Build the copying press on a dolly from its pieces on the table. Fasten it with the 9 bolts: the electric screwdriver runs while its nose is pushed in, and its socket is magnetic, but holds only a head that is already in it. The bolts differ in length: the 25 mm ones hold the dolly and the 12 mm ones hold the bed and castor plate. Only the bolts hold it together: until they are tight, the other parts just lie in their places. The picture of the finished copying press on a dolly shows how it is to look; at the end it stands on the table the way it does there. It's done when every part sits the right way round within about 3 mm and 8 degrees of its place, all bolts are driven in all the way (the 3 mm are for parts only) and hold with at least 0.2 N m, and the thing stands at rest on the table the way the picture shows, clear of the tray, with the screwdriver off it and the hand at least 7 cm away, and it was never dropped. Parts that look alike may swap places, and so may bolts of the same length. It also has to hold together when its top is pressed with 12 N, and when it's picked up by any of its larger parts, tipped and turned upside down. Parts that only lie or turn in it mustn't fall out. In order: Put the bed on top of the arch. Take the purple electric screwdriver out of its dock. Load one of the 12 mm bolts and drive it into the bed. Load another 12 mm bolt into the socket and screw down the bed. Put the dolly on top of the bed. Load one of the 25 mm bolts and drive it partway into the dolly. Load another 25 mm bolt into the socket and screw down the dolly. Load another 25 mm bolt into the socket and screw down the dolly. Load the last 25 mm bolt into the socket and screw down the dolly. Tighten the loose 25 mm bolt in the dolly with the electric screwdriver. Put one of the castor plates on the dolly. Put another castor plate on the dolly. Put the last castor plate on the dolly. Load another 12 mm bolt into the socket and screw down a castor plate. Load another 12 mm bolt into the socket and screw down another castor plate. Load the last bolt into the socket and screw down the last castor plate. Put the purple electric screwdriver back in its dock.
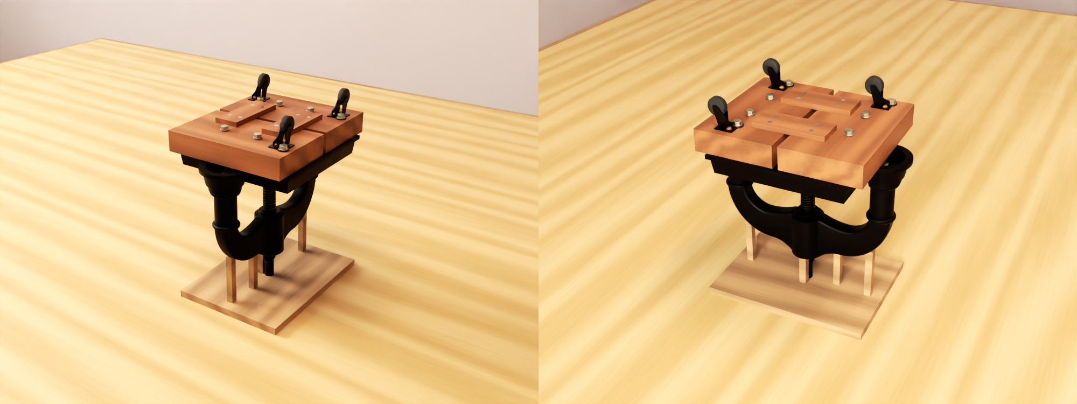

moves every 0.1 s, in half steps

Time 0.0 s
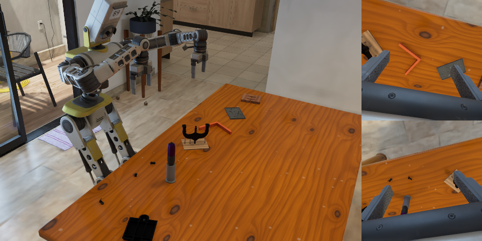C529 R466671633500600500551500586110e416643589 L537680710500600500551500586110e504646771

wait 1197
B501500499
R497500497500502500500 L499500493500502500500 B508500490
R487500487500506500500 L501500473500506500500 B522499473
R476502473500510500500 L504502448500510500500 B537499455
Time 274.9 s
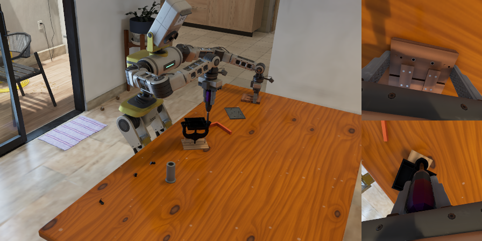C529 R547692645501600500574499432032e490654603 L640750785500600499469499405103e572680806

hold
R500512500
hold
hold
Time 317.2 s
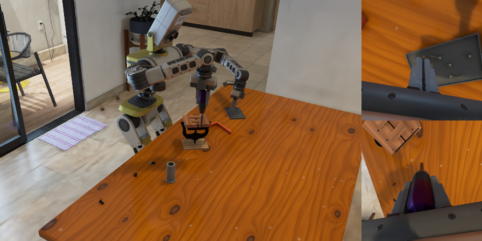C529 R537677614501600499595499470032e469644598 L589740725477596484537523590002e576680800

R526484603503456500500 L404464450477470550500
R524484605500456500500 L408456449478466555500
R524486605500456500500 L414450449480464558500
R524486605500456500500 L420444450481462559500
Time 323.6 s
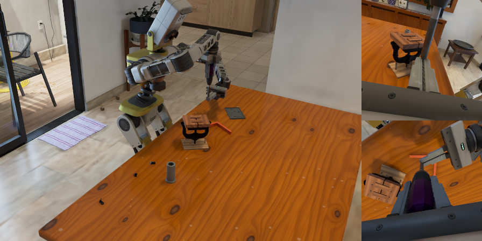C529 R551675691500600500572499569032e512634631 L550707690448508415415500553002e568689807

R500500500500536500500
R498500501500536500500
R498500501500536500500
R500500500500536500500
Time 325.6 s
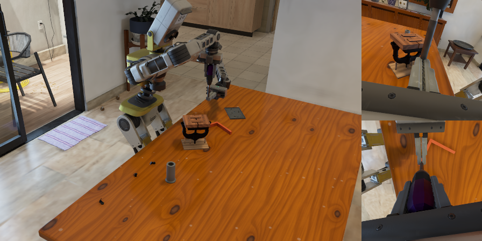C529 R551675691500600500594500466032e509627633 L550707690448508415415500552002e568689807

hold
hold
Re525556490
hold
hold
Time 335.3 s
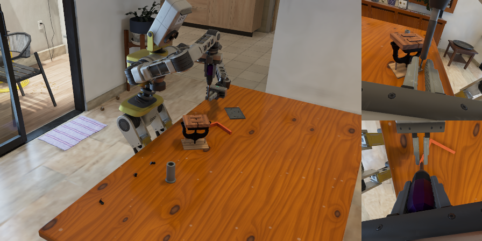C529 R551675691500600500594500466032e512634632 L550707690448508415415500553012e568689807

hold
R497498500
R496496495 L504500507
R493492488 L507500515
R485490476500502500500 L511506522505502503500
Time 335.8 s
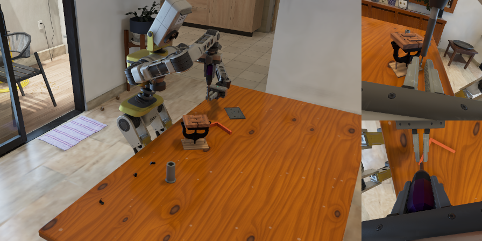C529 R550674690500600500594500466032e511634630 L551707692448508415415501552012e567688808

R475490461500506500500 L510514528514504507500
R464492444500508500500 L509524529527504511500
R456492430500510500500 L504536527542506517500
R451494419500514500500 L498550523557506523500
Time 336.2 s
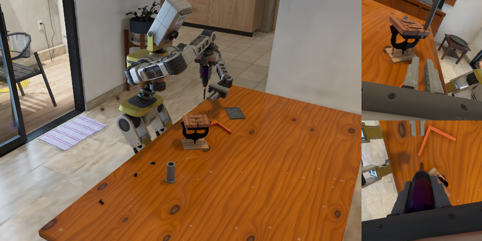C529 R543673678501600500592500461032e503634620 L553712698444519420417483554012e567684810

R447494414501516502500e421498436 L498560520570504522500
R444496414501516502500e408490441 L508564519578498519500
R444498416500514500500 L520564525581490514500
R448502421498514501500 L533562530580480506500
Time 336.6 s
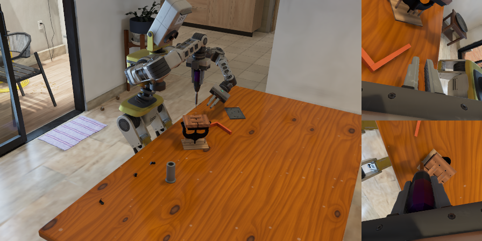C529 R531673660501600501587500451032e484635607 L554725703440551439422446532012e572680805

R453506427498512501500 L544556531577472502500e526474471
R464510441498510501500e437520471 L555550532573466497500
R474512456500508500500 L566544533570458491500
R485510476 L575536537565450485500
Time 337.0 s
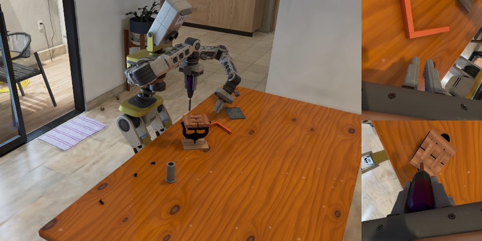C529 R523675647501600501583500444032e471640600 L566737709454580462420444480012e577675799

R494510489 L581528539560444479500
R500504497 L589516536554440474500
L593508535547438472500
L585500534538444471500
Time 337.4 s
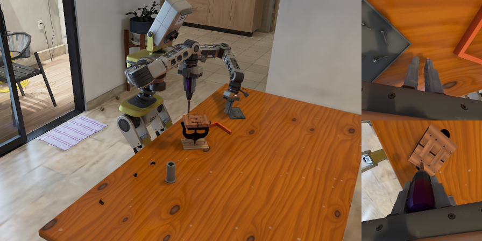C529 R522676645501600501583500443032e470641599 L585741718482597484433476430012e580670795

L572494531531452475500
L552492522522466479500
L533494515514478486500
L515496509508488494500
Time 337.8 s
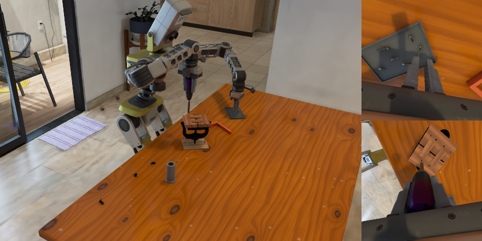C529 R522676645501600501583500444032e470641599 L597740723499600499453498412012e581668792

hold
L500500500
hold
hold
hold
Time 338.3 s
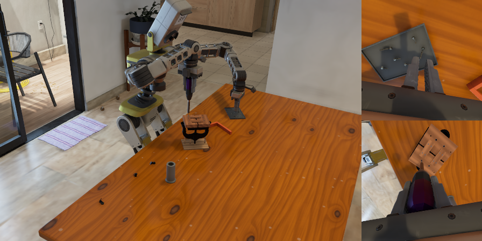C529 R522676645501600501583500444032e470641599 L598739723500600500454500411012e581668791

hold
hold
hold
hold
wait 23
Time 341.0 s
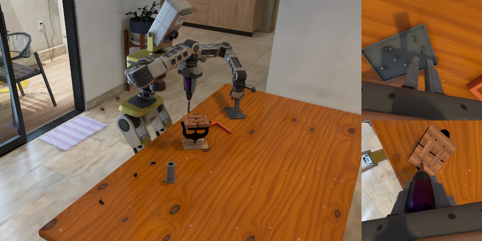C529 R522676645501600501583500444032e470641599 L598739723500600500454500411012e581668791

hold
hold
hold
hold
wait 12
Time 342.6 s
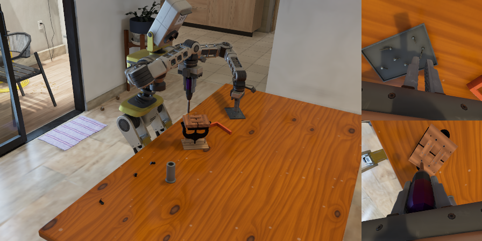C529 R522676645501600501583500444032e470641599 L598739723500600500454500411012e581668791

hold
hold
hold
hold
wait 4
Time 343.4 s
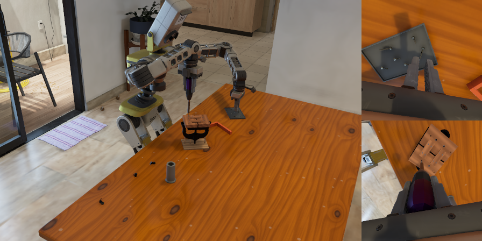C529 R522676645501600501583500444032e470641599 L598739723500600500454500411012e581668791

hold
hold
hold
hold
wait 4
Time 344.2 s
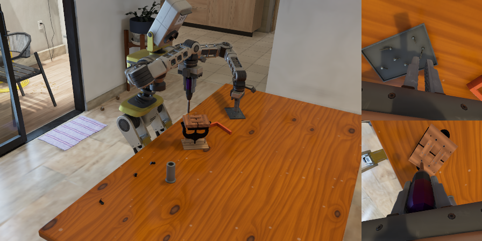C529 R522676645501600501583500444032e470641599 L598739723500600500454500411012e581668791

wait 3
R500500500 L500502500
R501502502 L500510500
R501504504 L500520500
R501504504 L500532500
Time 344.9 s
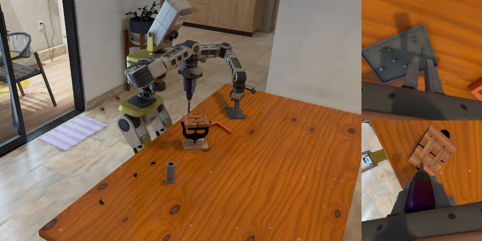C529 R522677646501600501583500443032e470641599 L598742723500600500454500411012e582669791

R500504500 L500540500
R500504500 L500536503
R500506500 L500526500
L500516500
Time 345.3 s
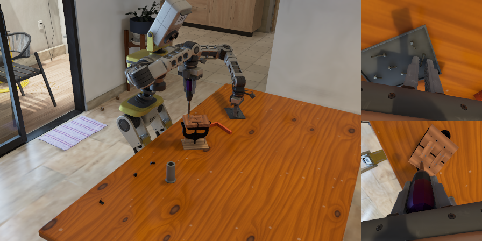C529 R522679646501600501583500444032e470642599 L598749723500600500454500411012e582672790

R500502500 L500510500500500500495
hold
L500502500
L502502499
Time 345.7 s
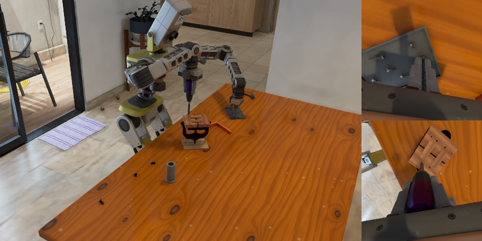C529 R522679646501600501583500444032e470642599 L598750723500600500454500411004e582672790

L506502498
hold
L504504499499500498495
R500498500
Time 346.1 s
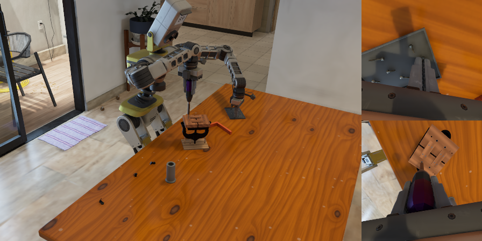C529 R522679646501600501583500444032e470642599 L599750723500600500454500411002e582672789

hold
hold
hold
hold
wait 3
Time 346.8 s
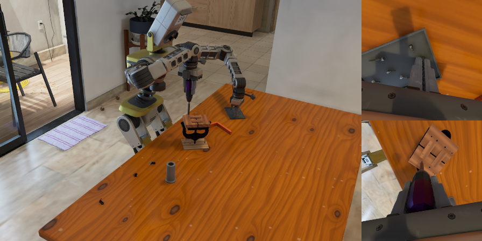C529 R522679646501600501583500444032e470642599 L599750723500600500454500411002e582672789

Re541570490 Le486558511
hold
L501504504
L501504504500500500500
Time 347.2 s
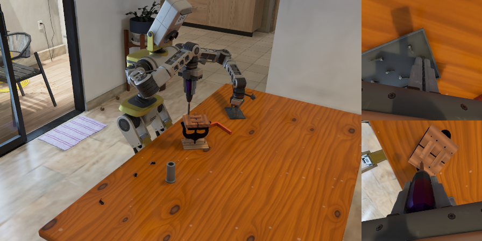C529 R522679646501600501582500443032e475651598 L599750723500600499454499411002e580679791

hold
hold
hold
hold
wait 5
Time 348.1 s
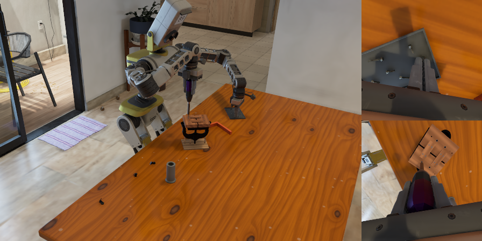C529 R522679646501600501583500444032e475651598 L599750723500600499454499411002e580679791

hold
hold
hold
hold
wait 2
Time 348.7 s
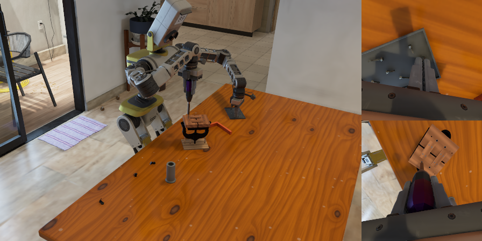C529 R522679646501600501583500444032e475651598 L599750723500600499454499411002e580679791

hold
R500502500
R500508500
R500512500
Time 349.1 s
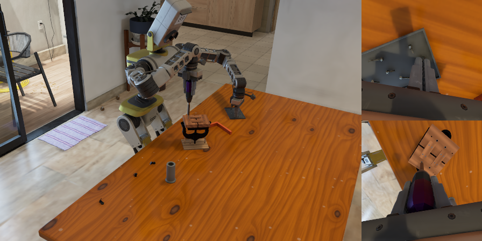C529 R522680646501600501582500443032e475651598 L599750723500600499454499411002e580679791

R500514500
R500512500
R500508500
R501504502
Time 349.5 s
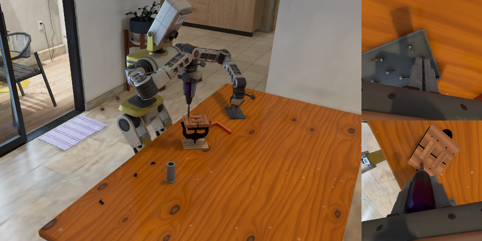C529 R522683646501600501583500443032e475653597 L599750723500600499454499411002e580679791

hold
R502504499
R502504499
hold
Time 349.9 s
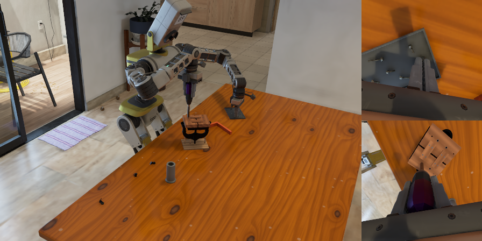C529 R522683646500600501582500443032e475653597 L599750723500600499454499411002e580679791

hold
hold
Re513524500
hold
hold
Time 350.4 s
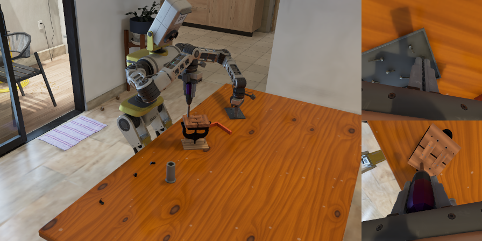C529 R522683646500600501582500443032e476656597 L599750723500600499454499411002e580679791

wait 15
R500502500
R500498500
R503494500
hold
R500498500
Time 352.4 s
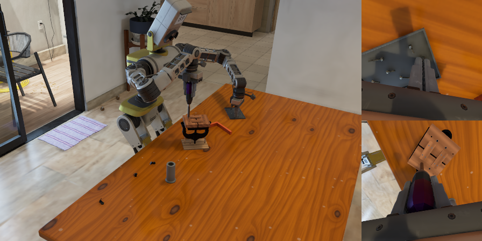C529 R523682646500600501582500443032e477655597 L599750723500600499454499411002e580679791

R500502500
R500504500
hold
R500504500
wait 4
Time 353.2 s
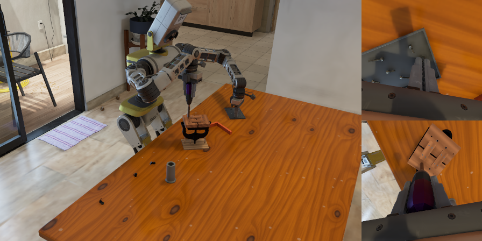C529 R522683646501600501582500443032e476656597 L599750723500600499454499411002e580679791

Re511522501
hold
hold
hold
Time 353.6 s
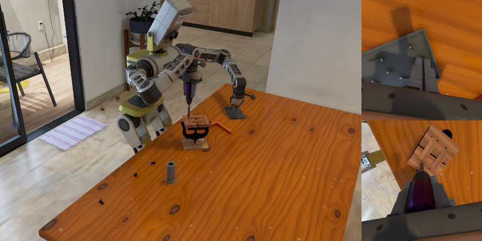C529 R522683646501600501583500444032e478658597 L599750723500600499454499411002e580679791

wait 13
R500500500
R500496500e494488499
R500496500
hold
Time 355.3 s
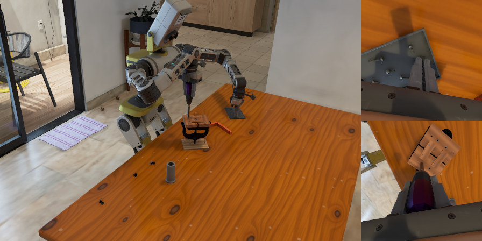C529 R522683645500600501583500444032e477657597 L599750723500600499454499411002e580679791

hold
R500502500e494490499
R500504500
Re492488499
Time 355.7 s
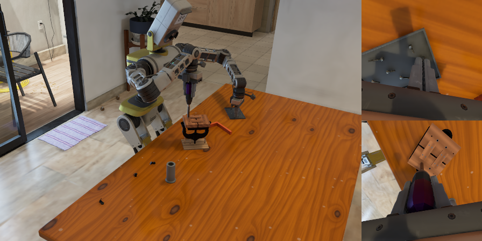C529 R522683645501600501582500443032e476656597 L599750723500600499454499411002e580679791

R500504500
hold
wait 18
R501500502
R501496502
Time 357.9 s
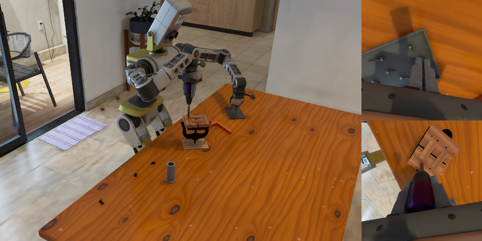C529 R522683646501600501582500443032e476655597 L599750723500600499454499411002e580679791

R503496500
hold
R500500500
R500502500
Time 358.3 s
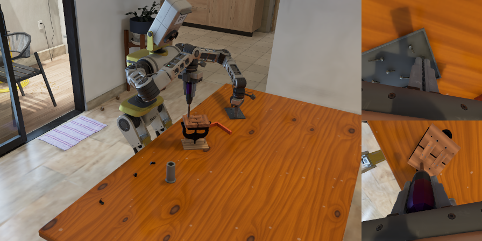C529 R522683645501600501583500444032e476655597 L599750723500600499454499411002e580679791

R500502500
R501504502
hold
hold
hold
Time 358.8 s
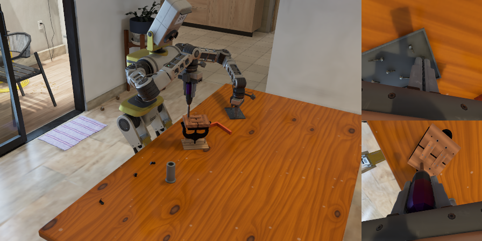C529 R522683646501600500582500443032e476655597 L599750723500600499454499411002e580679791

hold
Re508522501
hold
hold
